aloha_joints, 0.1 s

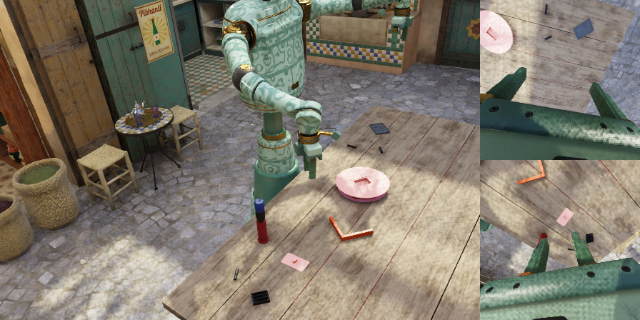R joints 78 49 -88 46 117 -95 -26, 525 -502 394, 0 -1 -100, 77 -64 0, 41. L joints 83 62 -70 92 134 -130 75, 454 405 547, 0 0 -100, 0 100 0, 110. Torso joints 584. Base. Camera 1119 -1454 1173, -58 61 -54, 77 63 -11
[1.452, 1.091, -1.228, 1.599, 2.332, -2.263, 1.308, 1.00, 1.357, 0.859, -1.531, 0.796, 2.050, -1.650, -0.447, 0.37, 0.584, 0.000, 0.000, 0.000]

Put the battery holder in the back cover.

[1.455, 1.088, -1.230, 1.604, 2.335, -2.265, 1.318, 1.00, 1.355, 0.857, -1.529, 0.783, 2.051, -1.649, -0.459, 0.37, 0.584, -0.003, -0.026, -0.002]
